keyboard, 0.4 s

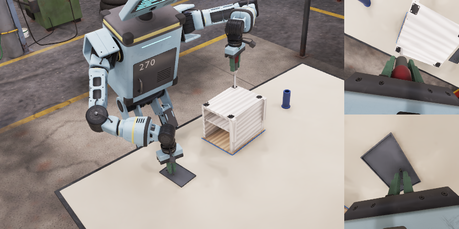R -121 1246 1337, 1 100 0, -91 1 -41, 10. L 216 947 1711, -1 100 2, -62 1 -78, 36. Base. Camera 1272, -6 57 82, 100 10 0

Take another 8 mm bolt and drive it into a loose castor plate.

R> s1 L> f4 s1 x10
